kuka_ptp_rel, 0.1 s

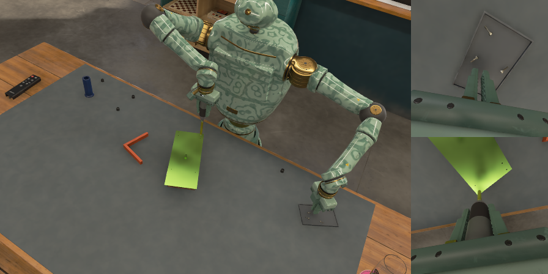R joints 132 19 -118 127 128 -70 115, 341 -58 973, -2 1 -100, 0 -100 -1, 33. L joints 84 84 -104 95 105 -71 166, 387 525 789, 0 0 -100, 72 69 1, 8. Torso joints 286. Base. Camera 1310 431 1930, -63 -30 -71, -51 85 9

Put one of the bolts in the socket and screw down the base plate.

R: GRIP(23.4)
L: GRIP(9.0)
